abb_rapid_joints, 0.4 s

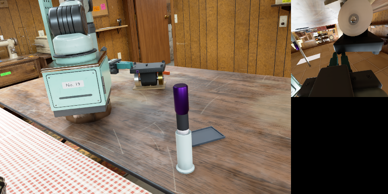R joints -92 72 0 109 -61 89 0, 185 260 132, 89 -46 0, 46 89 0, 14. Camera 243 -975 408, 0 94 -35, 99 -4 -10
MoveAbsJ [-91.8,71.9,0.1,108.8,-60.8,89.4,0.4], vmax, fine, tool0;
g_MoveTo 14.1;

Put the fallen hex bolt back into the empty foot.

MoveAbsJ [-91.8,71.5,0.1,109.1,-60.8,89.5,0.3], vmax, fine, tool0;
g_MoveTo 25.1;
